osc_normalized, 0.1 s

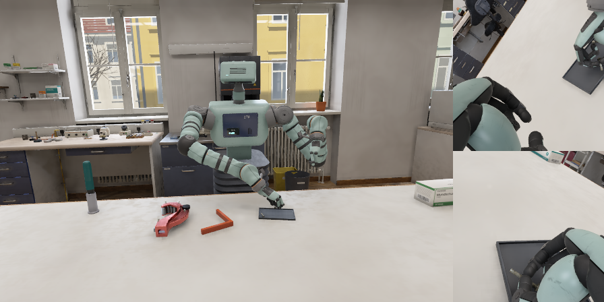R 466 119 17, -24 34 -91, 81 59 0, 0, tips 15 33 90, 16 46 91, 5 37 53. L 405 291 177, 0 0 -100, -94 34 0, 7, tips 15 -25 91, 15 -54 92, 5 -36 62. Base. Camera 1523 -144 515, -97 5 -22, 5 100 -3

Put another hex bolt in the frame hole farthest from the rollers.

[-0.004, -0.002, 0.059, 0.000, 0.000, 0.000, 1.00, 0.000, 0.000, 0.000, 0.000, 0.000, 0.000, 0.000, 0.000, 0.000, 0.000, 0.000, 0.000, 0.000, 0.000, 0.000, 0.82, 0.000, 0.000, 0.000, 0.000, 0.000, 0.000, 0.000, 0.000, 0.000, 0.000, 0.000, 0.000]
